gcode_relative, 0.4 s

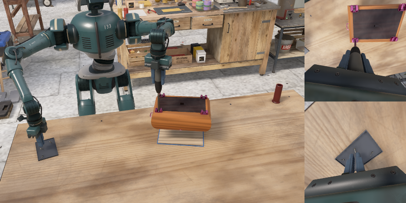R 531 -335 44, 0 0 -100, -96 29 0, 7. L 604 247 357, 0 0 -100, 54 84 -1, 32. Base. Camera 1783 12 994, -84 15 -53, 19 98 -3

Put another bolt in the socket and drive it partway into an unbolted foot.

T1 G91 G1 X0.0 Y0.0 Z0.0 A0.0 B0.0 C0.0 S8.6
T2 G91 G1 X-0.1 Y0.8 Z-8.0 A0.0 B0.0 C0.0 S0.0
